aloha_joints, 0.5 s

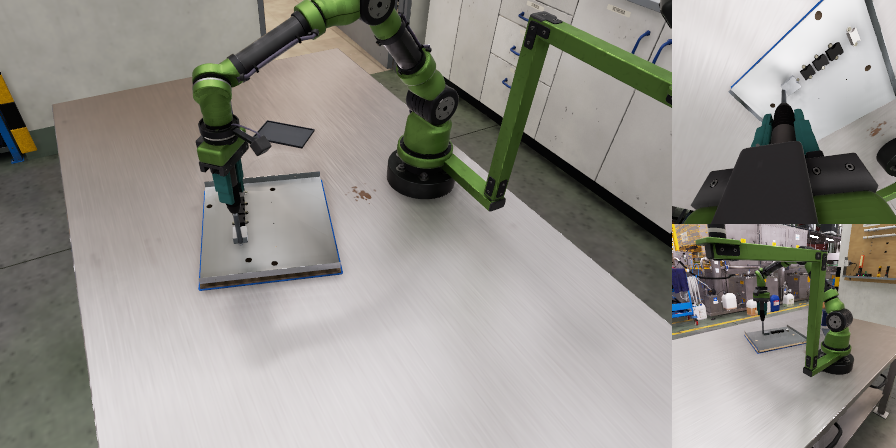R joints -6 32 -2 80 -22 81 26, 483 44 157, 0 0 -100, -71 -70 0, 30. Camera 634 802 752, -33 -66 -67, -90 44 0
[-0.109, 0.558, -0.031, 1.392, -0.380, 1.415, 0.459, 0.31]

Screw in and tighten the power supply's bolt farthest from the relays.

[-0.110, 0.561, -0.031, 1.403, -0.374, 1.396, 0.467, 0.00]
